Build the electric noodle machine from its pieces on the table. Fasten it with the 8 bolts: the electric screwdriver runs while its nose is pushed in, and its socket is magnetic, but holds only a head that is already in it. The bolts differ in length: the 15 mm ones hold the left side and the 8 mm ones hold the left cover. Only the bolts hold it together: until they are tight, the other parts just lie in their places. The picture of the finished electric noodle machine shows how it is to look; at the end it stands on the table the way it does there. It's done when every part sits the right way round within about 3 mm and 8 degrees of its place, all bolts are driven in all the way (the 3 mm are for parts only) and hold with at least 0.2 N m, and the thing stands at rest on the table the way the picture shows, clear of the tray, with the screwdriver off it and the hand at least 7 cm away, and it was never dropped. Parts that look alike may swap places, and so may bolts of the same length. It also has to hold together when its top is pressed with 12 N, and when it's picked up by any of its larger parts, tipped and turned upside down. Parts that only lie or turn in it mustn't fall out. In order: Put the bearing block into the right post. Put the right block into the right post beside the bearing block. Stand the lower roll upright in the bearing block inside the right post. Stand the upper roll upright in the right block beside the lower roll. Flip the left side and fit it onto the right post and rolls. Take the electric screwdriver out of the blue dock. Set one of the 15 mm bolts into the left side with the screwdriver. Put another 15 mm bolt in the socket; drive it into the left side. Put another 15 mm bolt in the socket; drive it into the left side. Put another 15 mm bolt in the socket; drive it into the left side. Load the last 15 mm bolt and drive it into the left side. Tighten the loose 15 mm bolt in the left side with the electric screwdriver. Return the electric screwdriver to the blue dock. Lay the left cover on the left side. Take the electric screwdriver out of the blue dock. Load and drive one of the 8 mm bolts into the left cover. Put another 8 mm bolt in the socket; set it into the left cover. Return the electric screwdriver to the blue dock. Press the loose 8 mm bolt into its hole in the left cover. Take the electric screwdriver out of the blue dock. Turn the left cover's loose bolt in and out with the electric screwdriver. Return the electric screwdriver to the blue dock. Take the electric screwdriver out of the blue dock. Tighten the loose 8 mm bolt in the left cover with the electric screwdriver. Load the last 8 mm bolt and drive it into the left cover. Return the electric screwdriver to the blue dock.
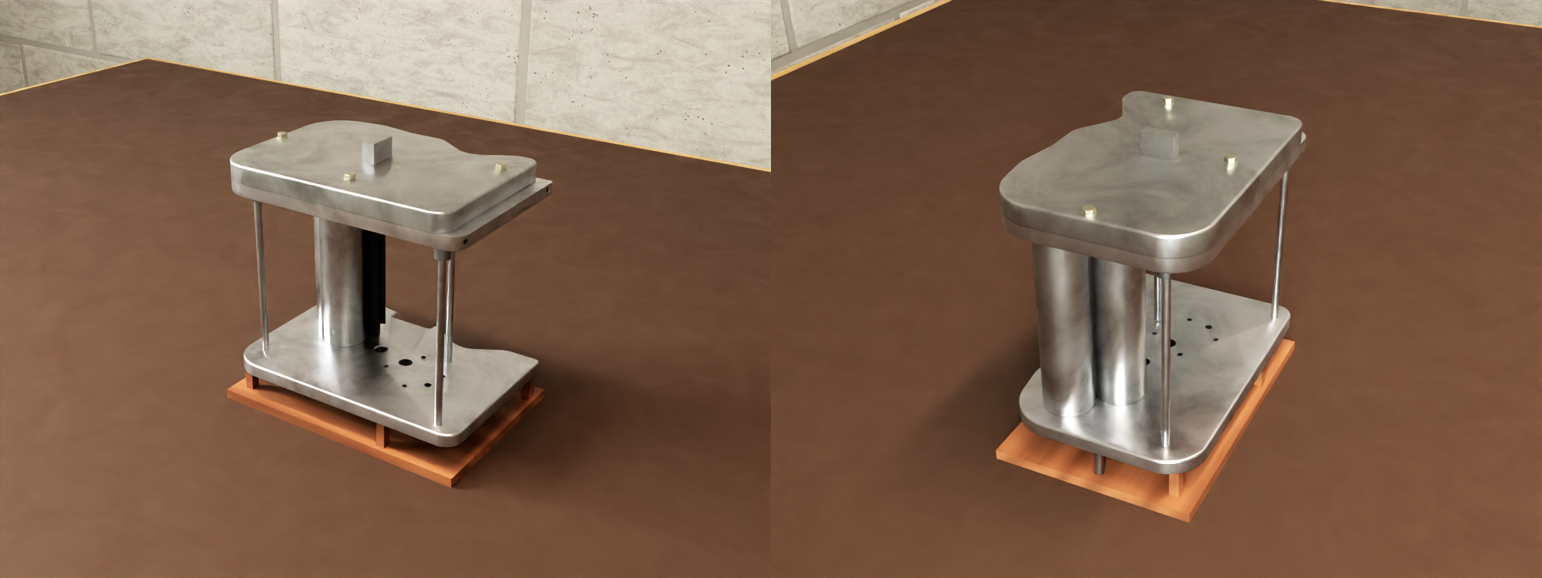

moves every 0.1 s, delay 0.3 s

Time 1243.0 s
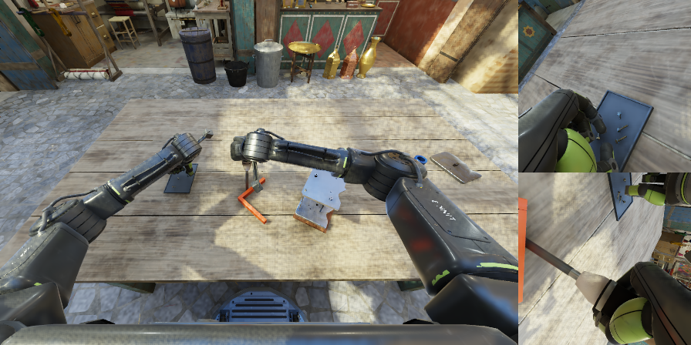C550 R493616369537563568407528524000t517543622i521551626m504545621r488547622l473589609e570575309 L429637365501600501584500445004t517467606i518439608m506457574r490460566l479461560e403590290 E500550

R499499500504500504500t504521491i497473486
R499497500503501504500
R499494501e499497501
R498489501i497474486
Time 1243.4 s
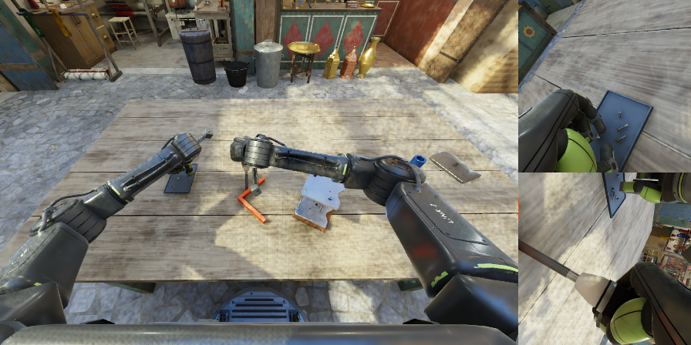C550 R492617370535561572406521528000t516544622i521550625m504545621r488547622l473589609e570578308 L429637365501600501584500445004t517467606i518439608m506457574r490460566l479461560e402590290 E500550

R499480500500499500500
R500473500i497473486
R500469500t505522490
R499472500i497474486
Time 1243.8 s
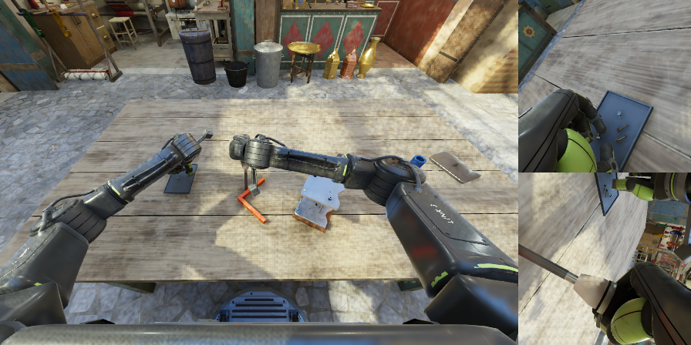C550 R491614371534560573406518529000t515543622i521550625m504545621r488547622l473589609e570578308 L429637365501600501584500445004t517467606i518439608m506457574r490460566l479461560e402590290 E500550

R499483499t504521491
R500494499
Ri497474486
Rt505522491
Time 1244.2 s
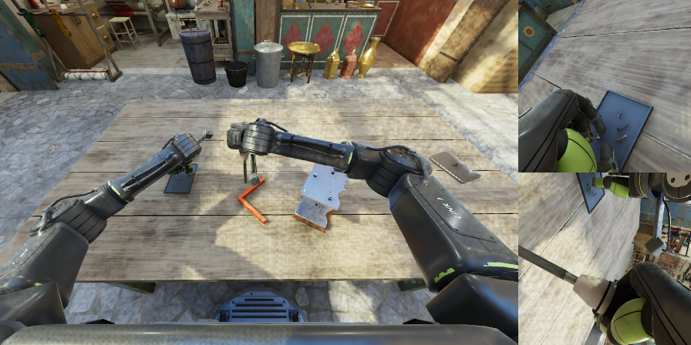C550 R491603372533559573406517528000t515543622i521550625m504545621r488547622l473589609e570572310 L429637365501600501584500445004t517467606i518439608m506457574r490460566l479461560e402591290 E500550

hold
hold
hold
hold
hold
hold
hold
hold
hold
hold
hold
hold
hold
hold
hold
Rt505522491
hold
hold
hold
hold
hold
hold
hold
hold
hold
hold
hold
hold
hold
Rt505521491
hold
Ri497473485
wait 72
R501498498500500501500
R502497496501500502500
R503495492502500504500
R505492488503500508500
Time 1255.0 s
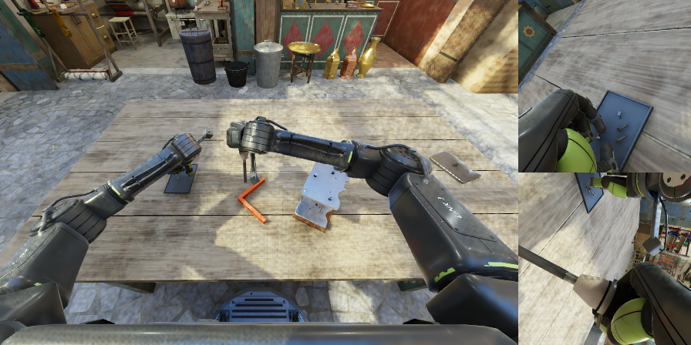C550 R490603372533560573406518528000t515543622i521549625m504545621r488547622l473589609e570571310 L429637365501600501584500445004t517467606i518439608m506457574r490460566l479461560e402591290 E500550

R506490485505499511500
R506489482506499514500
R506489480507498515500 Lt500499500i500501500
R505489480507498516500e523517485 L500502500t500497499i500503499m500500499r500500499l500500499
